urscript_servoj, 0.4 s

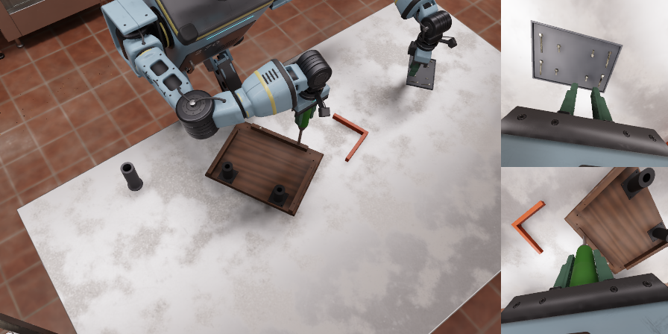R joints 124 6 -80 85 -89 100 -100, 494 36 943, 0 0 -100, -1 -100 0, 33. L joints 125 75 -107 81 -87 77 44, 488 569 797, 0 0 -100, 62 -78 0, 26. Torso joints 344. Base. Camera 986 -524 1961, -39 29 -88, 59 81 1
servoj([2.1574, 0.0999, -1.3931, 1.4818, -1.5561, 1.7487, -1.7485]) # right
rq_move(177) # right
servoj([2.1820, 1.3112, -1.8702, 1.4133, -1.5187, 1.3406, 0.7623]) # left
rq_move(196) # left
set_torso([0.344])
set_base([0.000, 0.000, 0.0000])

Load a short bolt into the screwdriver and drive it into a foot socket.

servoj([2.1508, 0.1010, -1.4022, 1.4860, -1.5671, 1.7420, -1.7464]) # right
rq_move(255) # right
servoj([2.1815, 1.3089, -1.8703, 1.4104, -1.5179, 1.3407, 0.7614]) # left
